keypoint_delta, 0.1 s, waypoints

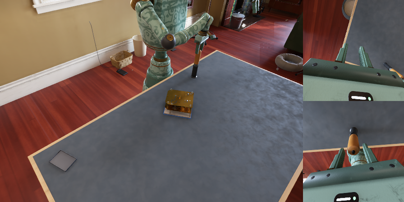R 337 637 1225, -2 100 5, -64 3 -77, 52. L 729 424 1402, 31 94 -13, -66 12 -74, 33. Base. Camera 866, 0 68 74, 100 0 0

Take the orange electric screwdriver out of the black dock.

R500520500497500496503500504 L500499500500501500499501501 B500500500
